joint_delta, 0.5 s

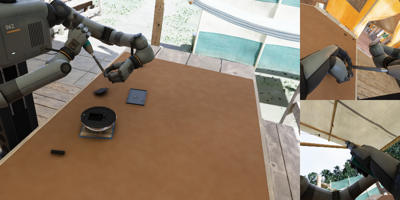R joints 43 43 -55 122 -139 -24 -112, 316 154 1118, -35 93 7, 57 15 81, 0, tips 71 94 78, 24 40 87, 6 33 79, -12 29 72. L joints 37 52 -25 96 129 -85 16, 472 98 966, -81 -48 -34, -56 81 17, 0, tips 17 -40 107, 24 -51 109, 6 -45 65, -13 -42 58. Torso joints 583. Base. Camera 1068 -659 1478, -36 76 -55, 87 49 10

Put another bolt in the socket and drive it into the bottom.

R502500499498497496500500t496501501i500499492m500501492r500501495 L499501501503500501501500t502497499i500503499m500500500r500500500 B500500500
